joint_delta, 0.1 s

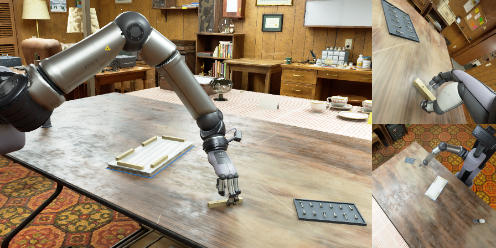R joints 132 24 -22 91 131 50 -51, 397 -480 21, 0 0 -100, -55 -84 0, 37, tips 13 14 104, 20 64 105, 5 64 105, -8 33 55. Torso joints 655. Base. Camera -300 -896 438, 76 59 -27, 62 -78 1

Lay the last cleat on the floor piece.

R482508505481499498499494t500503500i500498500m500498500r500500499 B500500500
